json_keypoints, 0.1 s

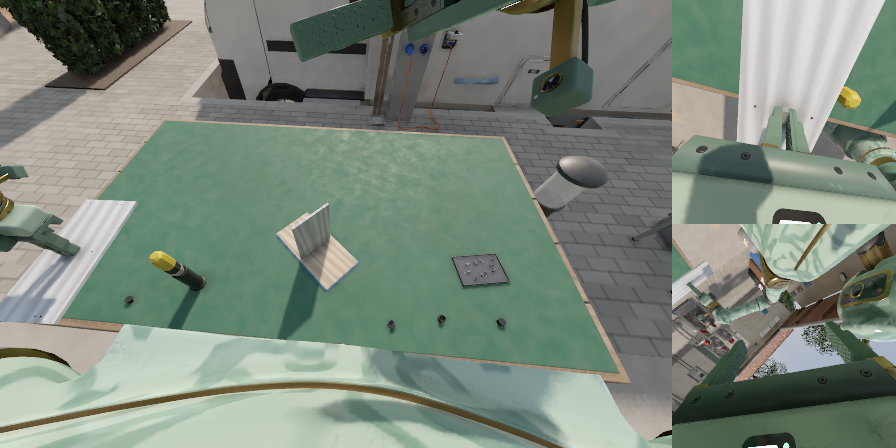R 255 14 643, -56 82 -10, -75 -46 48, 110. L 268 572 264, 0 1 -100, 5 -100 -1, 7. Base. Head 5 57. Camera 113 7 673, 54 5 -84, 9 -100 0
{"right": {"points": [323.0, -84.3, 655.4, 304.1, 43.7, 612.0, 206.8, -15.5, 674.7]}, "left": {"points": [267.1, 571.7, 383.9, 268.3, 558.8, 263.8, 266.9, 586.0, 264.0]}, "base": [0.0, 0.0, 0.000], "head": [0.094, 0.991]}

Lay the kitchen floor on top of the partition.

{"right": {"points": [345.8, -81.2, 647.9, 333.6, 49.0, 608.7, 271.0, 10.5, 715.9]}, "left": {"points": [266.9, 572.0, 384.9, 268.0, 562.2, 264.9, 267.0, 582.6, 264.9]}}
